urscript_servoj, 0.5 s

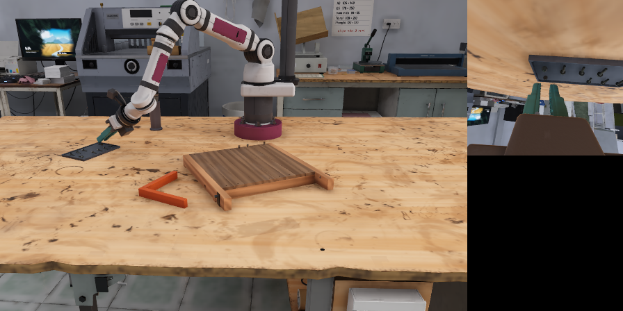R joints 51 61 93 -106 59 -48, 165 -502 31, -43 -70 -57, 86 -52 0, 12. Camera 1349 -32 384, -94 -4 -33, -4 100 -1
servoj([0.8916, 1.0650, 1.6243, -1.8468, 1.0292, -0.8420])
rq_move(216)

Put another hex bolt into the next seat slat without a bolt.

servoj([0.9045, 1.0790, 1.6184, -1.8719, 1.0168, -0.8266])
